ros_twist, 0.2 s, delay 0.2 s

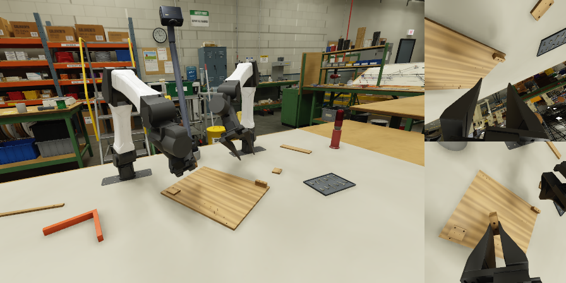R 297 -69 884, -24 53 -81, 34 83 44, 13. L 325 127 875, 61 7 -79, 46 78 43, 52. Camera 891 -222 1161, -88 34 -33, 38 93 -5

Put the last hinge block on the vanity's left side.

right_twist: {linear: {x: 0.000, y: 0.000, z: 0.000}, angular: {x: 0.00, y: 0.00, z: 0.00}}
right_gripper: {position: 0.003}
left_twist: {linear: {x: -0.008, y: 0.078, z: -0.011}, angular: {x: -0.50, y: 0.18, z: 0.93}}
left_gripper: {position: 0.052}
